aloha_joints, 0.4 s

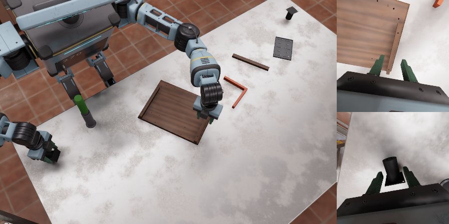R joints 115 81 -97 129 -101 71 4, 396 -344 789, 9 11 -99, -71 70 1, 56. L joints 114 28 -75 56 77 -95 -36, 670 278 850, 1 1 -100, 89 46 1, 46. Torso joints 338. Base. Camera 1039 -201 1961, -39 29 -88, 59 81 1
[1.990, 0.494, -1.310, 0.976, 1.351, -1.664, -0.636, 0.42, 2.001, 1.406, -1.698, 2.254, -1.756, 1.248, 0.071, 0.51, 0.338, 0.000, 0.000, 0.000]

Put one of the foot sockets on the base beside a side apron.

[1.990, 0.494, -1.310, 0.975, 1.351, -1.664, -0.637, 0.42, 1.993, 1.403, -1.702, 2.251, -1.765, 1.239, 0.072, 0.51, 0.338, 0.000, 0.000, 0.000]
